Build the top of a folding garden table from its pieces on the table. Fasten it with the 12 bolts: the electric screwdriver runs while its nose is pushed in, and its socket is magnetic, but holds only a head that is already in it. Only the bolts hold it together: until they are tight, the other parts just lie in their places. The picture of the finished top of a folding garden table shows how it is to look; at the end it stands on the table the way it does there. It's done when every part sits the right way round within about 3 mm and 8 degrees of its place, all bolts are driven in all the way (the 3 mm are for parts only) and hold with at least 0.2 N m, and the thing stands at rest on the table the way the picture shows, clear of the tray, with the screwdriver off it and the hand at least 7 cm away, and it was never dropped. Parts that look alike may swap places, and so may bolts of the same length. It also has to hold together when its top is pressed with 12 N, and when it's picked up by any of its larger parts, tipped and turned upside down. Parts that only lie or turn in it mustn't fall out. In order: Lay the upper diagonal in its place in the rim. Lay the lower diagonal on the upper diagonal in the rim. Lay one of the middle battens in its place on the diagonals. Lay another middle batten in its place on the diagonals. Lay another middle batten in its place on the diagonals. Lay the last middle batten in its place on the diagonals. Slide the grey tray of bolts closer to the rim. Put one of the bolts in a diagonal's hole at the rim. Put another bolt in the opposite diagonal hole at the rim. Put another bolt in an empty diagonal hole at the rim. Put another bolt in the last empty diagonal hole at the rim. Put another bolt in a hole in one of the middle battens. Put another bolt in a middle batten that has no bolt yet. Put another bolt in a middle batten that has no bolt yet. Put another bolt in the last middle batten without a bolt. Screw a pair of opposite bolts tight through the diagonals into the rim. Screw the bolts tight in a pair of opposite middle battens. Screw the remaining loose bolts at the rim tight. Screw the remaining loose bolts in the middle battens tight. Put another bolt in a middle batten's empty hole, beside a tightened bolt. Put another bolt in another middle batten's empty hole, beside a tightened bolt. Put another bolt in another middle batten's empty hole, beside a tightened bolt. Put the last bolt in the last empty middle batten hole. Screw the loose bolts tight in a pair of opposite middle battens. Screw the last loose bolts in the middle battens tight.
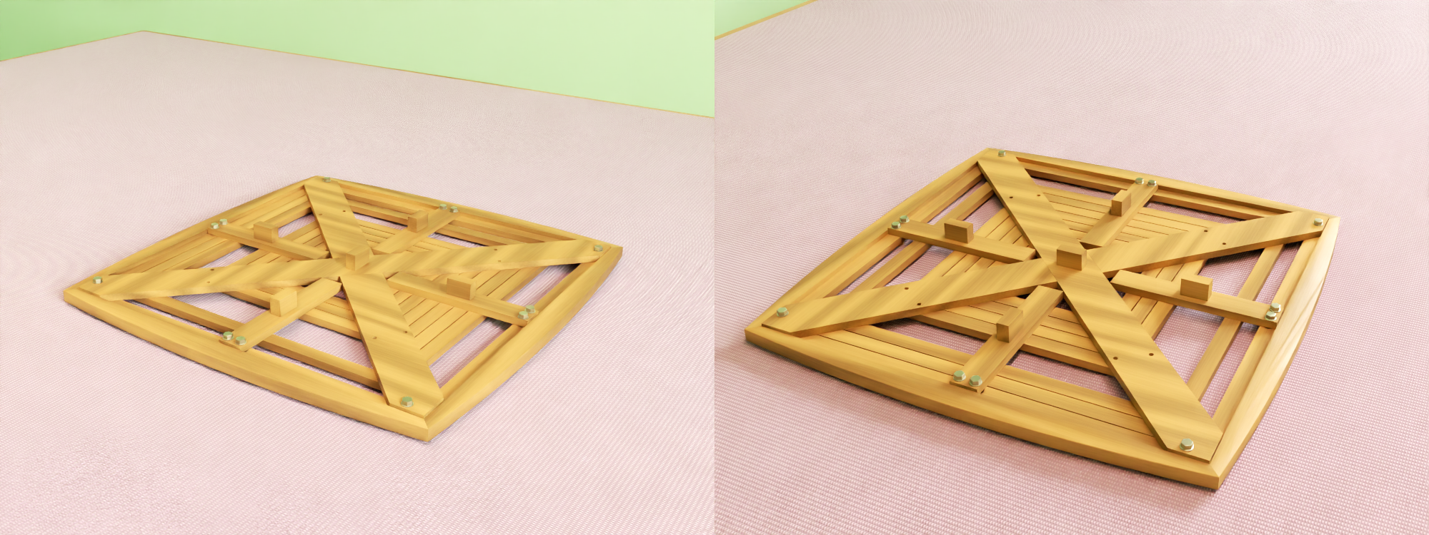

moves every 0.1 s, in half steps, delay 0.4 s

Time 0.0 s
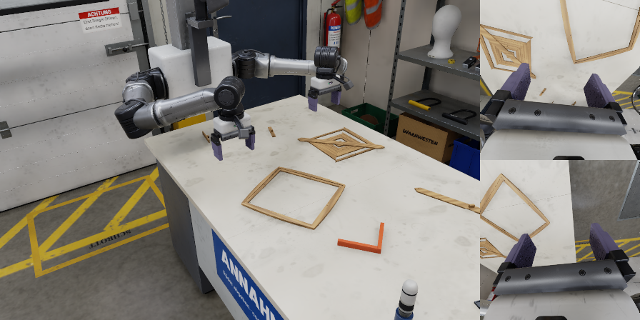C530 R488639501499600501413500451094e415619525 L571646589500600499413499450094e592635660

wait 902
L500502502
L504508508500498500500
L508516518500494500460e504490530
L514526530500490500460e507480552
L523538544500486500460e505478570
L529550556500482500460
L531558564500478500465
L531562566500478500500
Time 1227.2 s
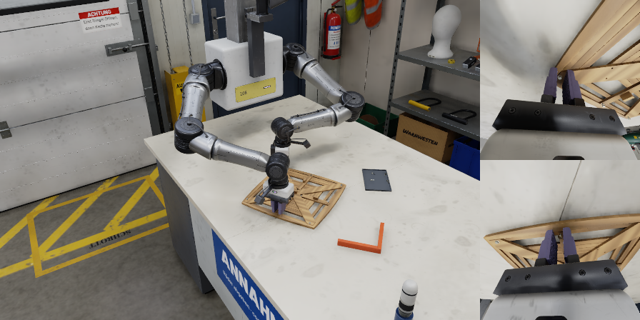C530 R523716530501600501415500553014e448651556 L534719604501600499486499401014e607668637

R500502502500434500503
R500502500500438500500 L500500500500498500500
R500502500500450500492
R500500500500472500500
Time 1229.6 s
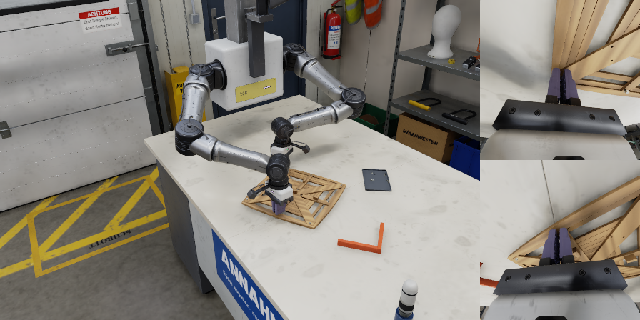C530 R523717530500600501456499590005e448653557 L534719604500600498438499422005e608663635

R500504502500614498500 L500532504500608498500
R500504502498614498500 L500532504500608500500
R500504502498614500500 L502532506500606500500e492486490
R500504502500614500500e502508500 L502532506500606500500
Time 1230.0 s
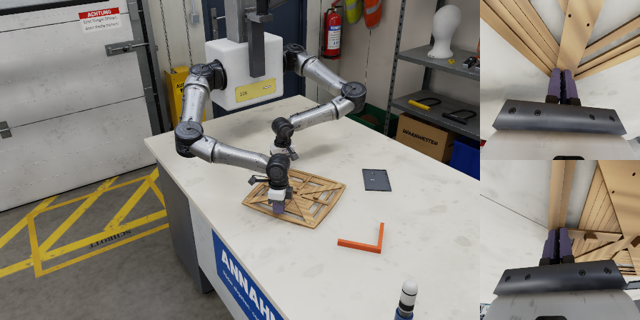C530 R524717529500600500540500592005e447656557 L534719603499600499401498490005e608656632

R500504500500614500500 L502532506500598498500
R500504502500614500500 L504532506500558498500
R500504502500614500500 L504530506502520498500
R500504502500612500500 L504524504
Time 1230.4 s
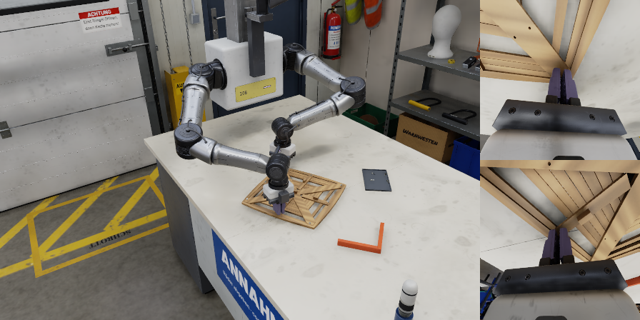C530 R523717528500600499595500530005e447658558 L533719602498600499423499564005e606649629

R500504502500614500500 L504514504
R500504502500614500500 L504506502
R500504502500602500500 L504500502500500500515
R500504502500562500500 L504498502500500500512
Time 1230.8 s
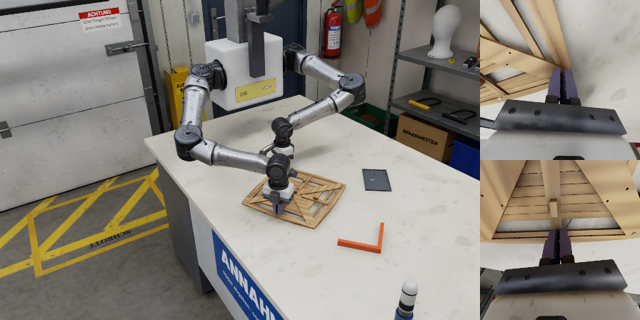C530 R523717528499600500585500447005e447660558 L532719602498600500459499591005e606645628

R500504500500522500500
R500504500
hold
hold
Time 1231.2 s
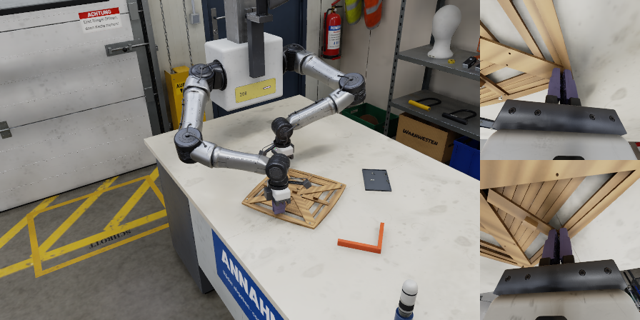C530 R522717529499600500519500402005e447663559 L532719602498600500460499592005e606645628

R500504500500500500512
R500502500
L500500500
R500500500 L500498500
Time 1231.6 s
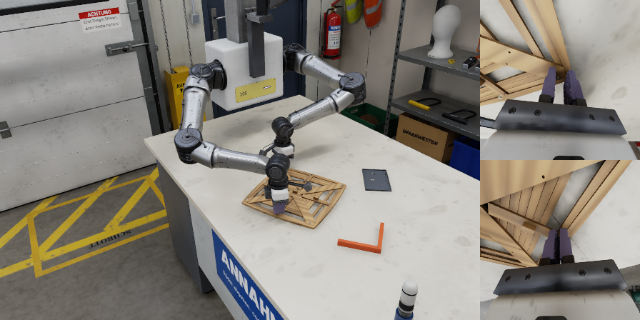C530 R522717529499600500509500400005e447663559 L533719602498600500460499592017e606645628

R500498500500488500500
R500496500500446500500 L500498500
R500498500500406500500
R500500500500392500500e500482494
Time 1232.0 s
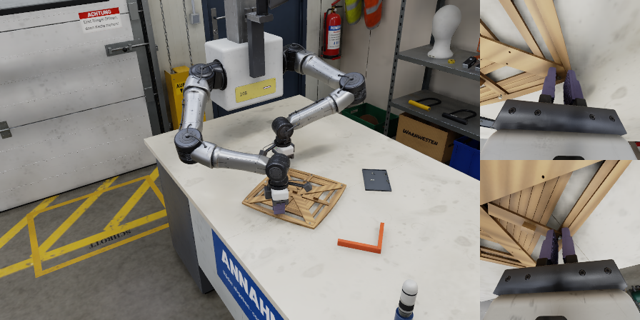C530 R522718529499600500509500400017e447663559 L533719602498600500460499592017e606645628

R500502500500388500500
R500500500500386500500
R500502500500388500500
R500500500500388500500
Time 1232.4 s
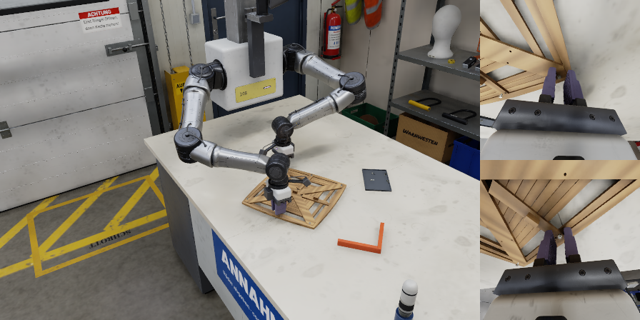C530 R522717529499600500546500411017e447662559 L533718602498600500460499592017e606645628

R500500500500388500500
R500500500500388500500
R500502500500388500500
R500500500500388500500
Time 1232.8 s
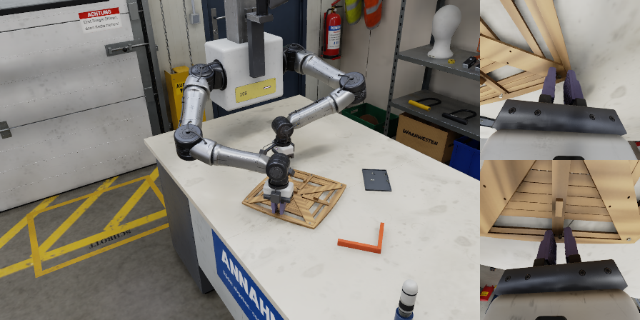C530 R523717528500600499597500476017e447659558 L533718602498600500460499592017e606645628

R500500500500388500500
R500500500500386500500
R500500500500386500500
R500500500500388500500
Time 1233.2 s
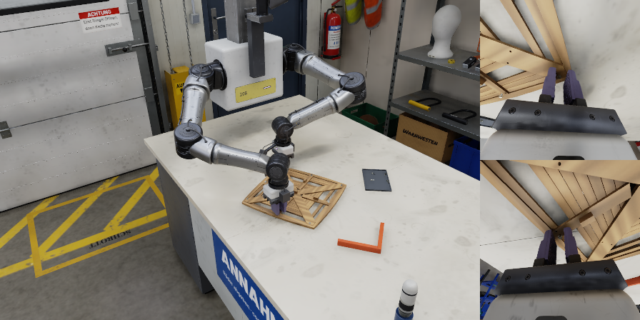C530 R524717529501600499582500558017e447657557 L533718602498600500460499592017e606645628

R500500500500388500500e502486496
R500500498500388500500
R500500498500388500500
R500502500500388500500
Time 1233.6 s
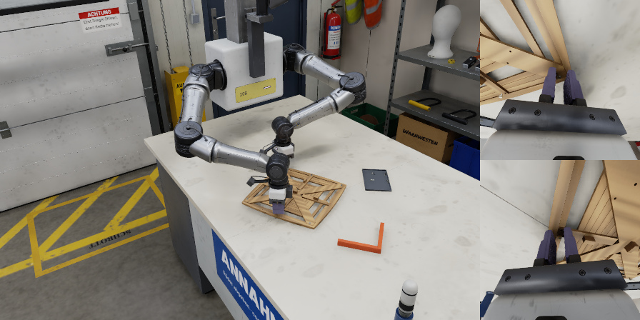C530 R524717530501600500499500600017e447655557 L533718602498600500460499592017e606645628

R500502500500386502500
R500500500500386502500
R500498500500386500500
R500500500500388500500
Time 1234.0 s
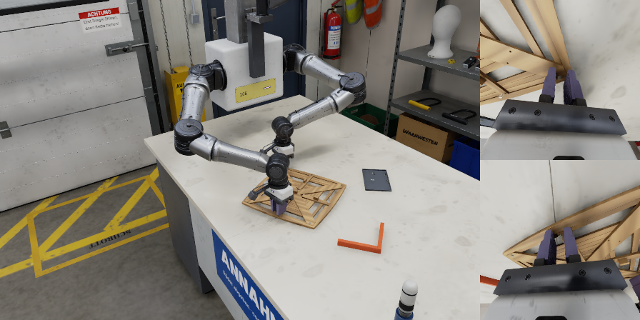C530 R523717530501600501431500572017e448653556 L533718602498600500460499592017e606645628

R498500500500388500500
R500500500500388500500
R500500500500398500500
R500500500500440500500
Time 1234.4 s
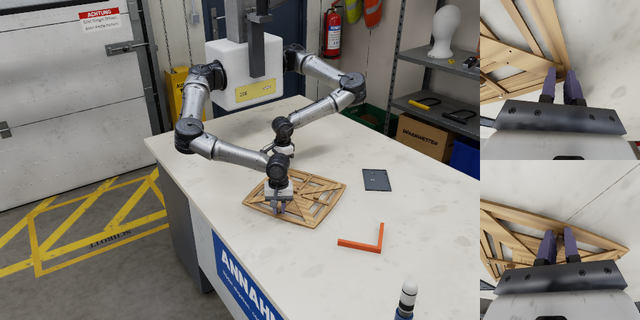C530 R522717530500600501400500494017e448651556 L533718602498600500460499592017e606645628

hold
hold
hold
hold
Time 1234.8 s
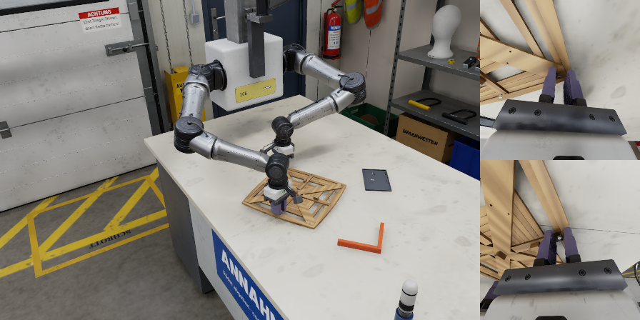C530 R522717529500600500441500420017e448650556 L533718602498600500460499592017e606645628

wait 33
R500500500500498500500
R502504500
R502506502502498502489
L500496500
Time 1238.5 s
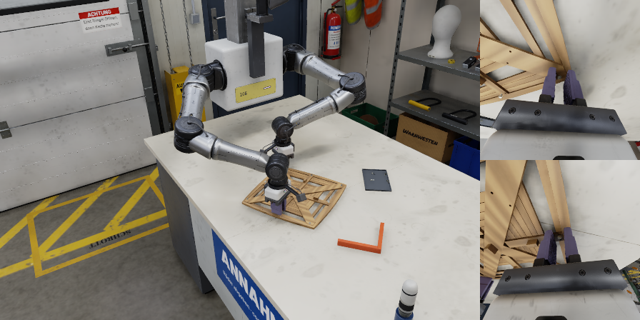C530 R522717529500600500443500418017e448650556 L533718602498600500460499592017e606645628

R500500500500500500500 L500488500
L502478498500498500500
R500500500500510500500 L504474496500492500497
R500502500500552500500e502496500 L514476490500478500507e508480504
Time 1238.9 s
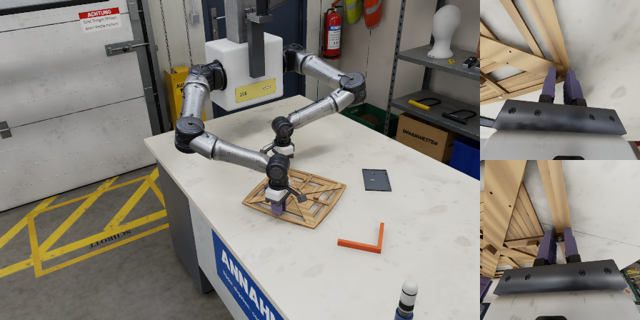C530 R522718530499600501444500417017e448651556 L533718602498600500460499592017e606645628

R500502500500594500500 L524482484502464500500
R500502500500610500500 L534490478502448500500
R500502500500612500500 L540496475500436500500
R500502500500612500500 L544496473500434500500
